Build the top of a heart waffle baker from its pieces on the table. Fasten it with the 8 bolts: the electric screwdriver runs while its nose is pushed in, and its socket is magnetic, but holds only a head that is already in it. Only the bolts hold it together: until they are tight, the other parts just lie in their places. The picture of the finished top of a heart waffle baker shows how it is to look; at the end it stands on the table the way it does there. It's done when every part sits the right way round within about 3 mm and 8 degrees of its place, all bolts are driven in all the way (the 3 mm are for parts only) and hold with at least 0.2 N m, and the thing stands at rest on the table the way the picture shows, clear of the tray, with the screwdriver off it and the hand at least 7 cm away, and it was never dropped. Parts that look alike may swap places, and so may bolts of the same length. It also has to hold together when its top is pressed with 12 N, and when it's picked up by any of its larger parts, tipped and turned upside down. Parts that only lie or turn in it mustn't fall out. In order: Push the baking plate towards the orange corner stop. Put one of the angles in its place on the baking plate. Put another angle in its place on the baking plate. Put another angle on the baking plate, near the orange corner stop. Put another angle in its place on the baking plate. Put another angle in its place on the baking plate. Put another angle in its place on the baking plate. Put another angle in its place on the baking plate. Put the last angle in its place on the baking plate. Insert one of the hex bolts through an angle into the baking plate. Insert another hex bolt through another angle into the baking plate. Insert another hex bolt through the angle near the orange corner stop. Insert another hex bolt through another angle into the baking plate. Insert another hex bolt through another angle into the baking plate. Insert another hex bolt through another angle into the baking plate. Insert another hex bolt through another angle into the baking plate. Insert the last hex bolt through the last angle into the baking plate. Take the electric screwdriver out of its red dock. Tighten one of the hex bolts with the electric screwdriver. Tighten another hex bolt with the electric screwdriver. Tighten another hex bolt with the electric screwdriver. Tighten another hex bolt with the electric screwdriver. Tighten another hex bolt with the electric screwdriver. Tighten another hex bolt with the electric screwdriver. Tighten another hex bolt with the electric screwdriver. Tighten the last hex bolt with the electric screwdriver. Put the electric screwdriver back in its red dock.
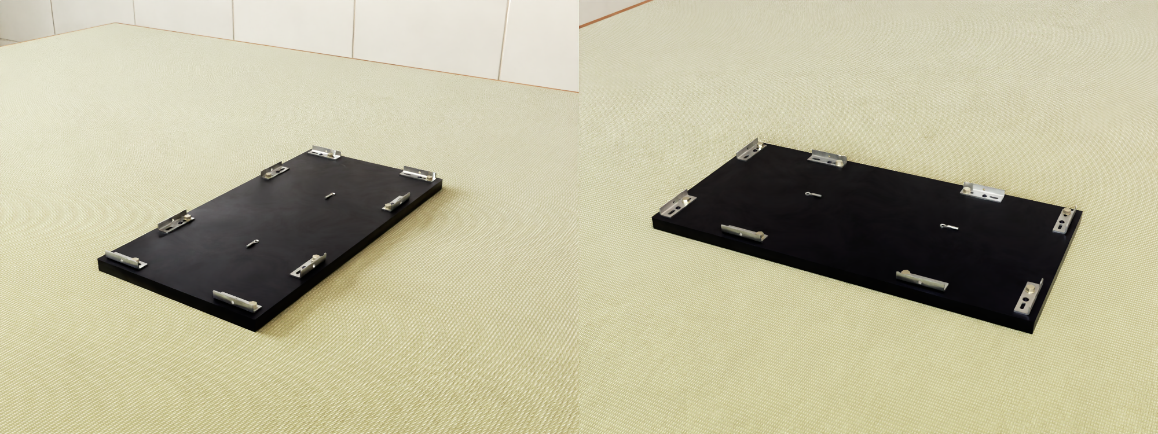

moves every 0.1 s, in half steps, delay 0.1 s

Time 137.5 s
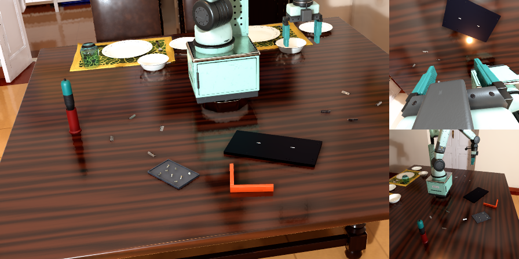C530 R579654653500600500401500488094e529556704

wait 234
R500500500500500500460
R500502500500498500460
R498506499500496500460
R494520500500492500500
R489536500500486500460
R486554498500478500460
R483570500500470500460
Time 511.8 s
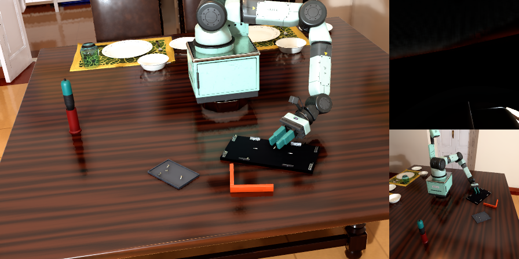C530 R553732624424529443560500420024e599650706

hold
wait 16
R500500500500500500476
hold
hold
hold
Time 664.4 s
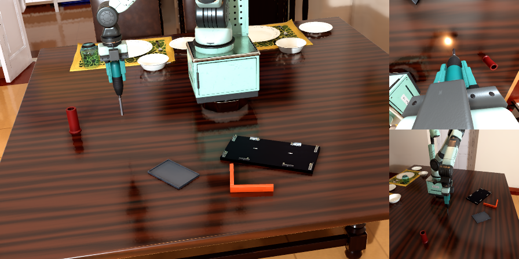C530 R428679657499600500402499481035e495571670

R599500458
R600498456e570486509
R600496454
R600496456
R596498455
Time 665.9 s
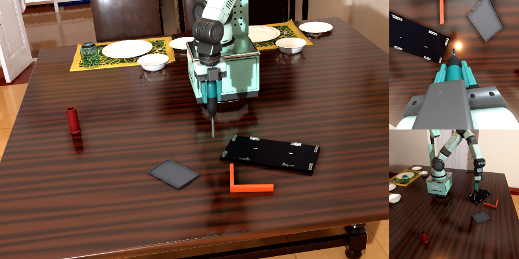C530 R506689622500600500402500481035e541576671

R532536485
R514524493
R503512499
R500504500
hold
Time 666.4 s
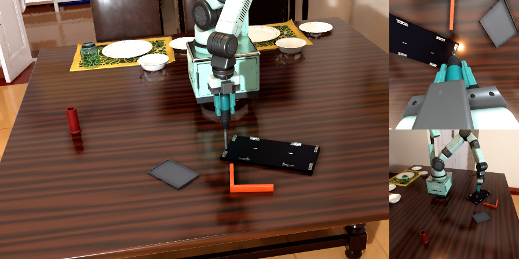C530 R512696619500600500402500481035e543580667

hold
hold
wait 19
R499500504
R497504507
R496508509
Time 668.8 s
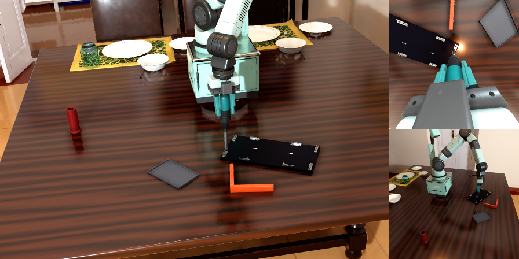C530 R512697620500600500402500481035e543580667

R498508510
R500508506
R501504503
R500502500
hold
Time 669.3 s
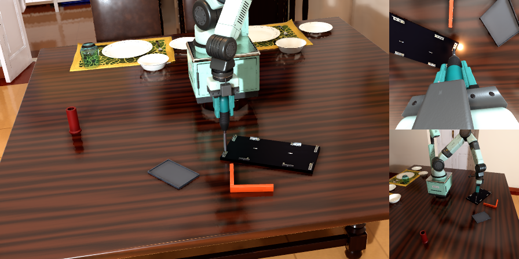C530 R511699621500600500402500481035e543580666

R500498500
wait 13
R500500500
R498506499
R498508499
hold
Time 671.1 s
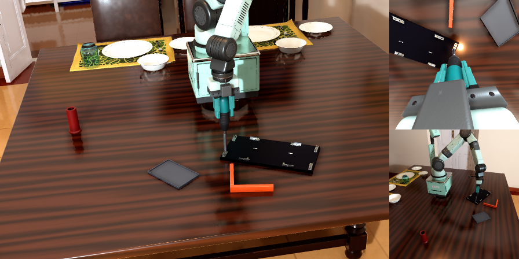C530 R511700621500600500402500481035e542581666

hold
hold
hold
hold
hold
hold
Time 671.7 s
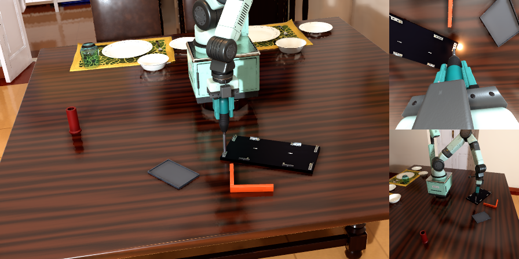C530 R511700621499600500402499481035e543581666

hold
hold
hold
hold
hold
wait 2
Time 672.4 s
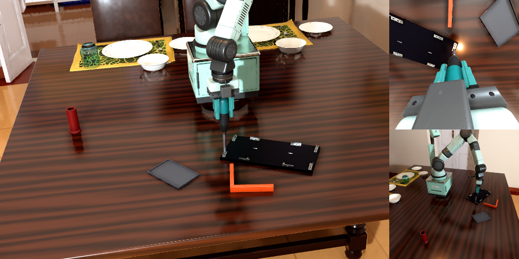C530 R511700621499600500402499481035e543581666

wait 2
R503500499
hold
R503500499
R503500499
R503500499499498497500
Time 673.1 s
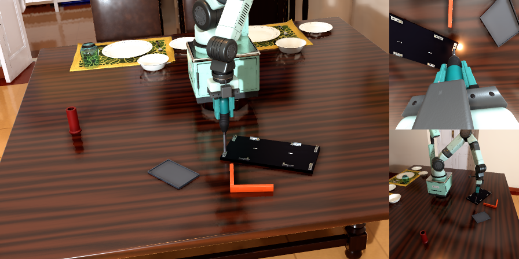C530 R511700621499600500402499481035e543581666

R503500499499488497500e497500497
R503500499501474498500
R503500499500458500500
R500500500499448497500
R498498499499444497500
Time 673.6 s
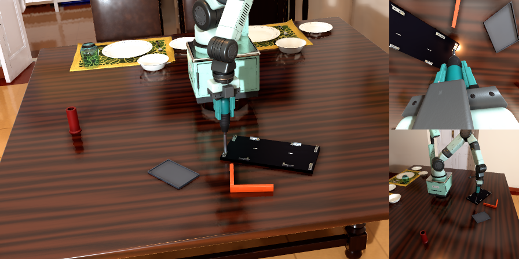C530 R512701621499600500409499458035e540580666

R500498500501444498500
R501498498500450500500
R500498500498458499500
R500496500498476499500e494496500
hold
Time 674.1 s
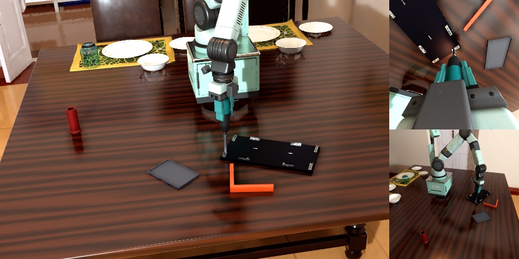C530 R511701621500600500436500423035e535578666

R501498498500498500500
hold
hold
hold
hold
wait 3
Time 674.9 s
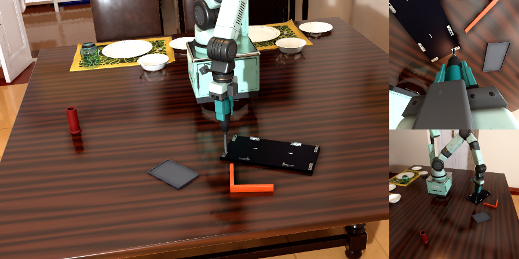C530 R512701621500600500437500422035e536578666

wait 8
R499498502
hold
hold
R500500500
R501502498
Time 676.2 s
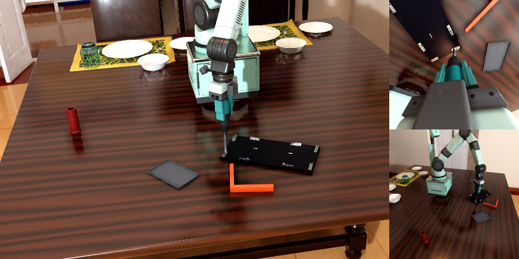C530 R511701621500600500437500422035e536578666

R502502501
hold
R499502504
hold
R497502501
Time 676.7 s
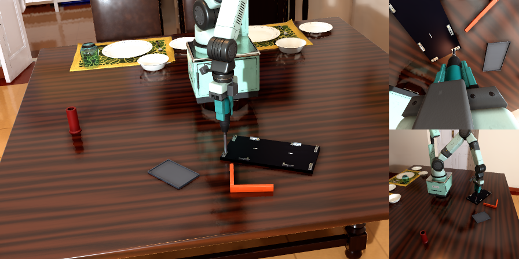C530 R511701621500600499437499422035e535578666

R496502499
hold
R499502497
hold
R501502498
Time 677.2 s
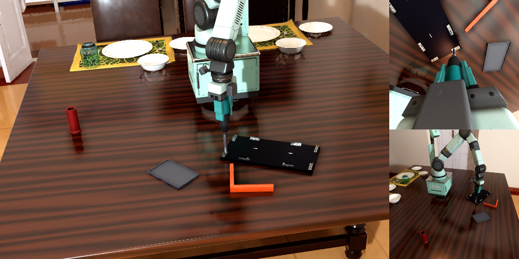C530 R511701621501600500437501422035e535578665

R503502499
hold
R502500501
R499500502
hold
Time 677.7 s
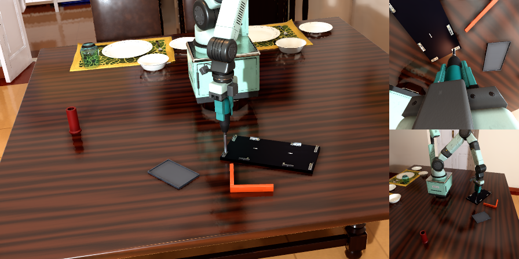C530 R511701621500600500437500422035e536578666

hold
hold
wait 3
R500504500
hold
R500504500
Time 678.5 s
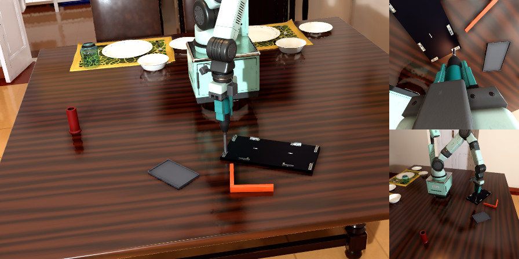C530 R511701621500600500437500422035e535578665

R500504500
R500506500
hold
hold
hold
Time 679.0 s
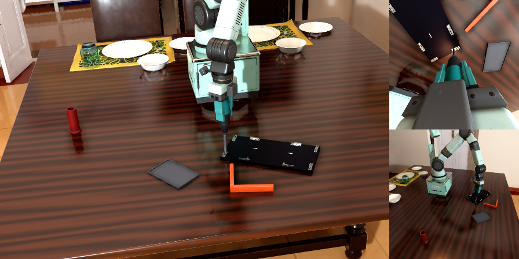C530 R511701621500600500437500422035e535578665

R500506500
hold
hold
hold
hold
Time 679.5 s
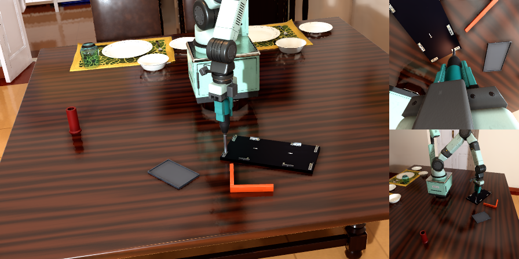C530 R511701621500600500437500422035e535578665

R500506500
hold
hold
hold
R500506500
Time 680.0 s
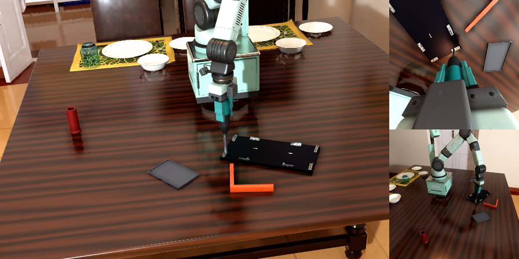C530 R511702621500600500437500422035e535578665

hold
hold
hold
R500506500
hold
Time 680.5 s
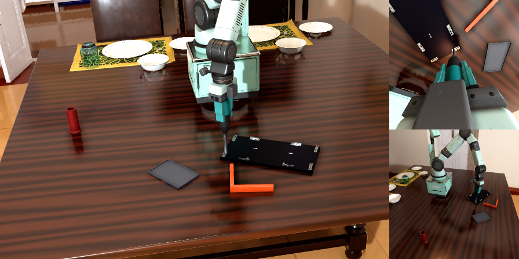C530 R511702621500600500437500422035e535579665

hold
hold
R500506500
hold
hold
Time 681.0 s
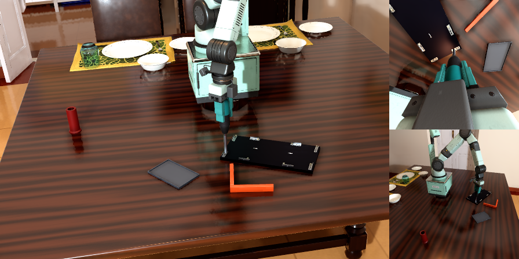C530 R511702621500600500437500422035e535579665

hold
R500506500
hold
hold
hold
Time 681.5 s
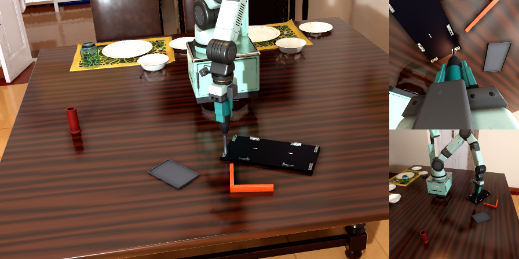C530 R511702621500600500437500422035e535579664

R500506500
hold
hold
hold
hold
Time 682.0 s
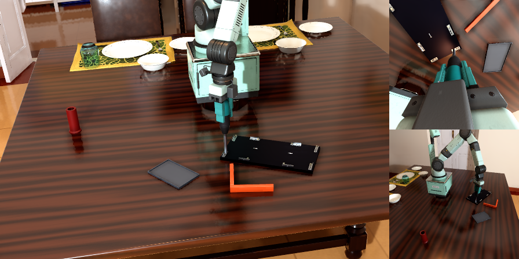C530 R511702621500600500438500422035e535579664

hold
hold
Re360470493
R500494500
R501472498
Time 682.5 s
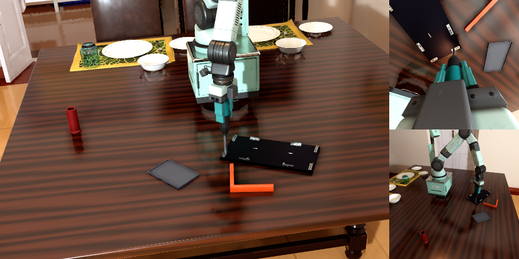C530 R511702622499600500437499422035e521575665

R501468496
R500482500
hold
hold
hold
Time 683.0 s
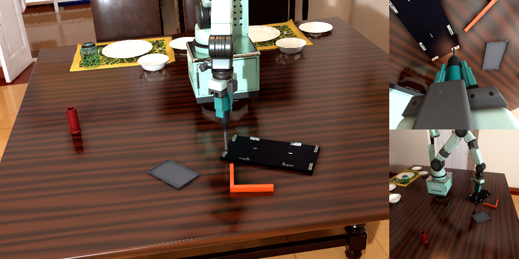C530 R511698621500600500437500422035e518572667

hold
hold
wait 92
R503492499500502500500
R505484498500506500500
R515482489500518500500
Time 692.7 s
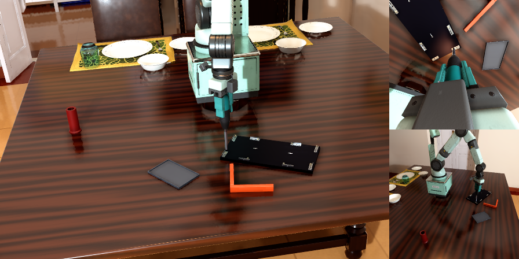C530 R512697621500600500436500423035e518572668

R529486477500534500500
R543492463500550500500
R553498454500566500500
R555500453500568500500
R551500458500562500500
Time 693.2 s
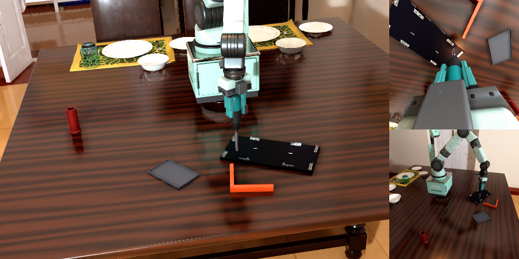C530 R523695612500600500408500461035e529576665

R539498468500548500500
R523500481500528500500
R513502490498514499500
R503504497
R500504500500502500500
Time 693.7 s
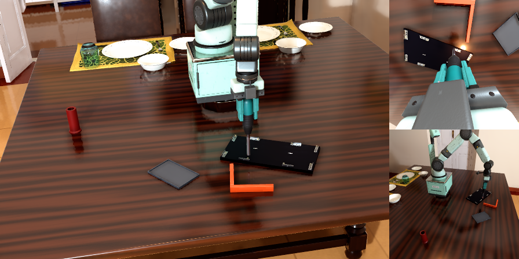C530 R529696607500600500401500485035e535579664

hold
hold
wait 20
R499500502
R500502506
R498506510
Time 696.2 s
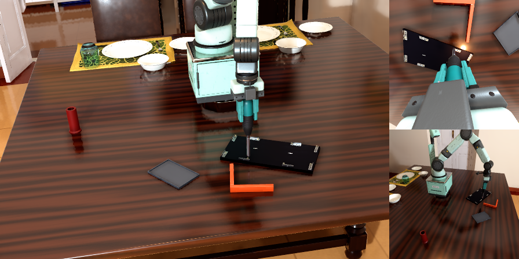C530 R529697607500600500401500485035e535579664

R497510512
R496510509
R499506504
hold
hold
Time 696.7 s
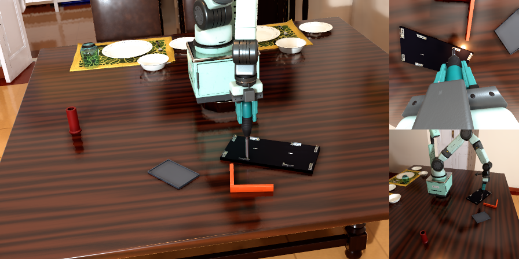C530 R528699609500600500401500485035e535580663

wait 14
R502500501
R502504501
R499506502
hold
R500498500
hold
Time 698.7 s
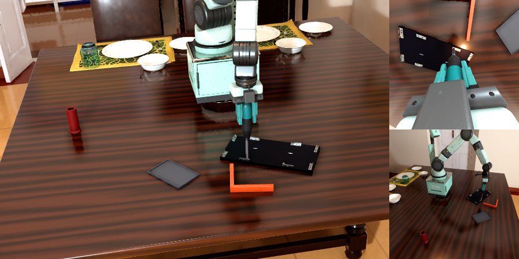C530 R528700609500600500401500485035e535580663

hold
hold
hold
hold
hold
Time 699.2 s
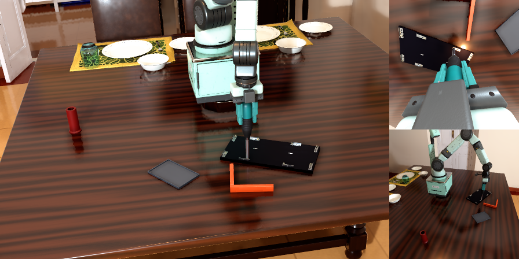C530 R528700609500600500401500485035e535580663

hold
hold
hold
hold
hold
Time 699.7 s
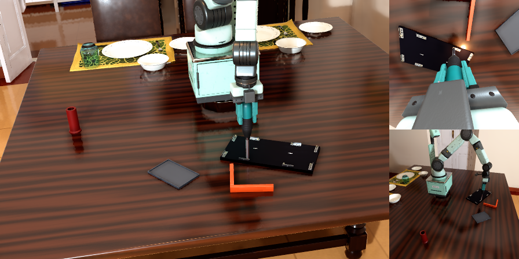C530 R528700609500600500401500485035e535580663

hold
hold
R500500500
R501502503
hold
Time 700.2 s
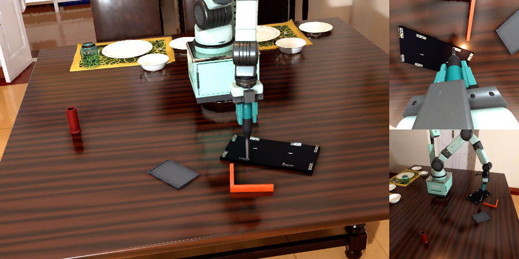C530 R528700609500600500401500485035e535580663

R499500502
R498500499
hold
hold
R501498498
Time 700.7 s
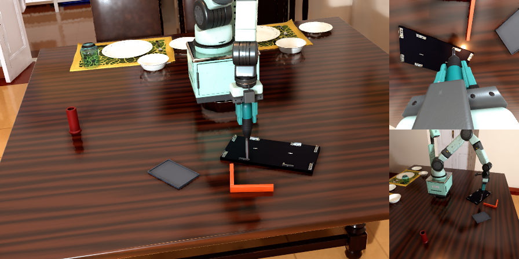C530 R528701609500600500401500485035e535580663

hold
R503500499
hold
hold
hold
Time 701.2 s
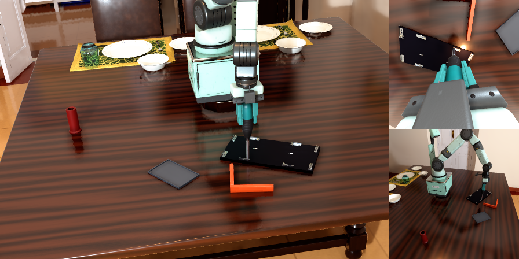C530 R529701609500600500401500485035e535581662

R499498502
hold
R500498500
hold
hold
hold
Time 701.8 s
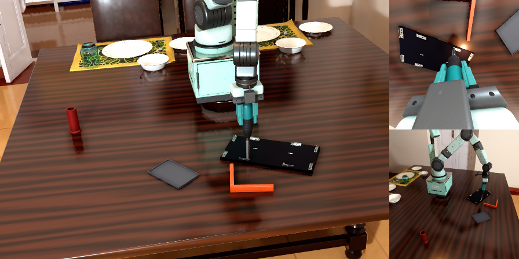C530 R529701609500600500401500485035e535581662

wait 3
R500502500
R500506500
R500508500
R500508500
hold
hold
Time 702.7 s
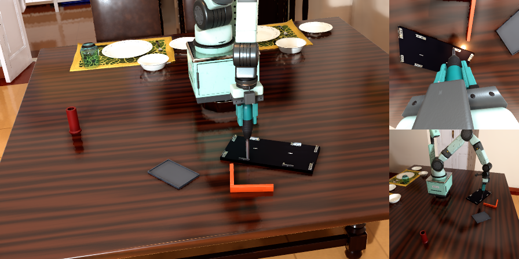C530 R529701609500600500401500485035e535581662

R500506500
hold
R500508500
hold
hold
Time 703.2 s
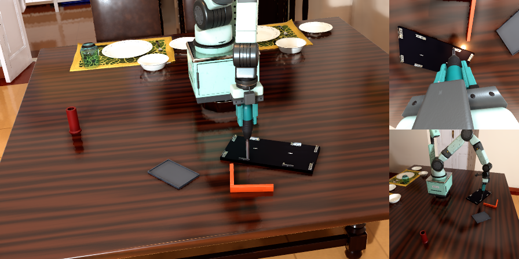C530 R529702609500600500401500485035e535581662

hold
hold
hold
hold
R499508502
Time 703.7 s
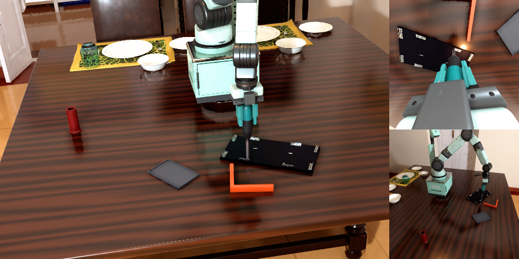C530 R529702609500600500401500485035e535581662

hold
hold
hold
hold
hold
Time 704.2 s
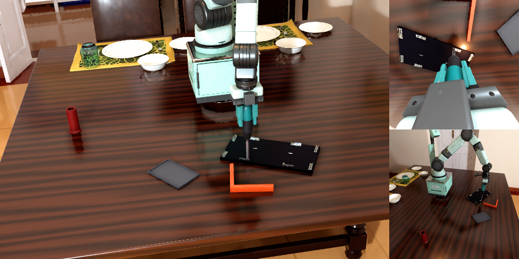C530 R529702609500600500401500485035e535581662

hold
R500508500
hold
hold
hold
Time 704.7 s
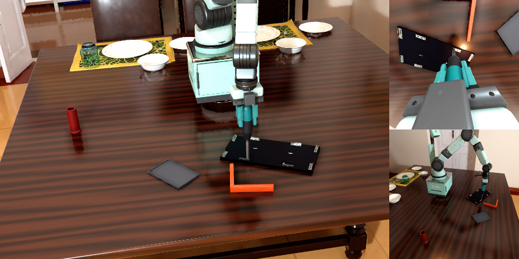C530 R529702609500600500401500485035e535581661

hold
hold
hold
hold
R499508502
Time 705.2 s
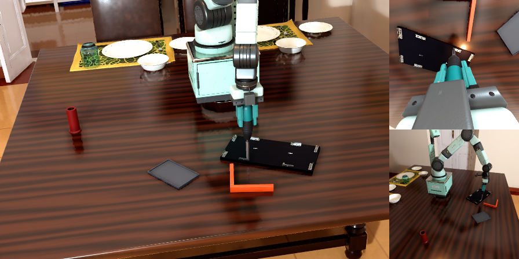C530 R529702609500600500401500485035e535582661

hold
hold
hold
hold
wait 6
R500494500
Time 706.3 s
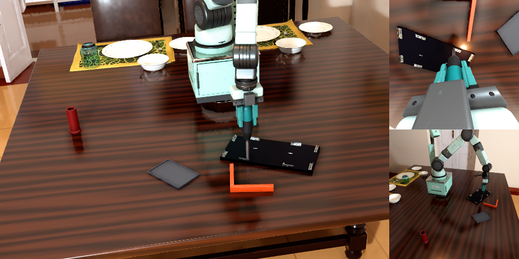C530 R529703609500600500401500485035e535582661

R500472500
R499468502
hold
hold
hold
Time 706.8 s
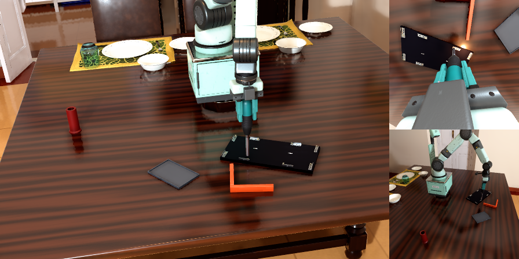C530 R528698609500600500401500485035e535579664

hold
hold
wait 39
R503496499
R503488499
R506482496500498500500
